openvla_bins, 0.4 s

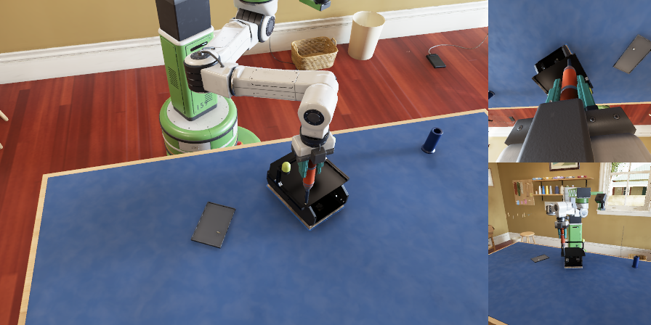R 174 18 1044, 5 63 77, -96 24 -13, 30. Base. Camera 1819, 0 -66 -75

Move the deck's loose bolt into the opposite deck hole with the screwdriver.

128 129 129 128 128 128 1 128 128 128
